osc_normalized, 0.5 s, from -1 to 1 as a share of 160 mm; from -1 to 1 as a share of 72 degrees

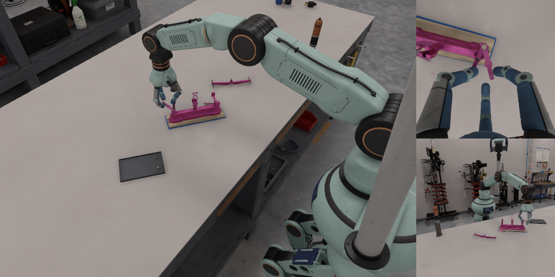R 665 27 86, 0 0 -100, 79 61 0, 32, tips 0 -24 147, 21 12 147, -20 12 146. Base. Camera -14 649 836, 42 -54 -73, -79 -61 -1

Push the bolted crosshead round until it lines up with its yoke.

[0.000, 0.000, 0.000, 0.000, 0.000, 0.000, 0.53, 0.000, 0.000, 0.000, 0.000, 0.000, 0.000, 0.000, 0.000, 0.000, 0.000, 0.000, 0.000]
